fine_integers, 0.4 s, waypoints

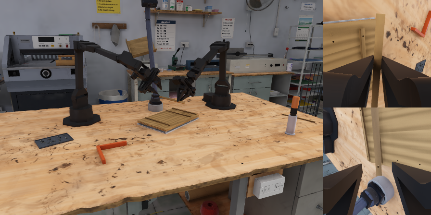R 251 -68 951, -30 64 -71, 30 -64 -71, 30. L 319 23 906, 30 -64 -71, 30 -64 71, 6. Camera 1417 -471 1230, -90 33 -29, 34 94 1
25078,-6819,95061,-23125,-5113,2193,3005,31866,2264,90641,23090,5079,2096,577

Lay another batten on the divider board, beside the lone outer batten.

28671,-2315,92198,-23163,-5110,2178,2405,31866,2259,90644,23114,5084,2095,0
